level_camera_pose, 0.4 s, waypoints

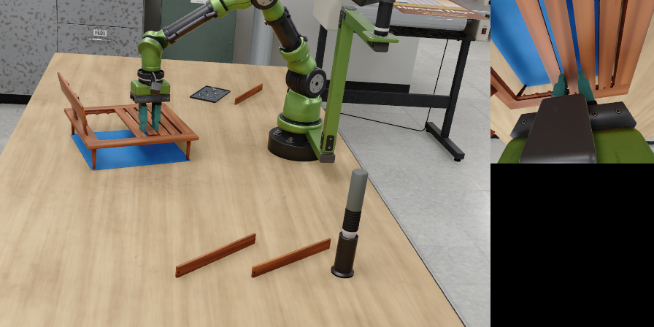R -195 660 1700, 1 100 -2, 90 0 43, 23. Camera 748, 4 40 92, 100 -10 0
R451665675501600498590500543023

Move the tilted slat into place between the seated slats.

R451665676501600499590500543038
